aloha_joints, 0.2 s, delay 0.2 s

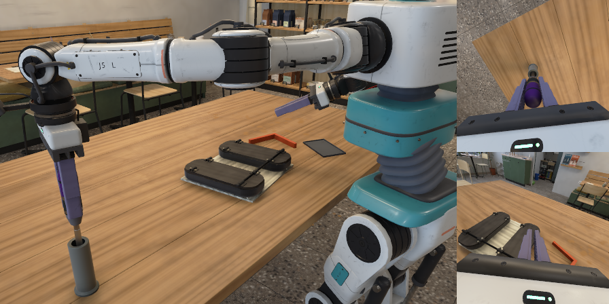R joints 82 30 -117 127 -5 -53 -85, 442 59 179, 63 63 -45, 71 -71 0, 7. L joints 77 105 -83 55 96 -87 -140, 171 790 197, 0 1 -100, 100 -1 0, 32. Torso joints 385. Base. Camera -483 880 565, 76 -51 -40, -55 -83 0
[1.339, 1.835, -1.440, 0.968, 1.668, -1.519, -2.441, 0.25, 1.438, 0.526, -2.036, 2.217, -0.093, -0.927, -1.482, 0.06, 0.385, 0.000, 0.000, 0.000]

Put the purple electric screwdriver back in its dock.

[1.336, 1.827, -1.571, 0.974, 1.743, -1.407, -2.442, 0.00, 1.438, 0.527, -2.036, 2.217, -0.094, -0.927, -1.482, 0.07, 0.386, 0.000, 0.000, 0.000]
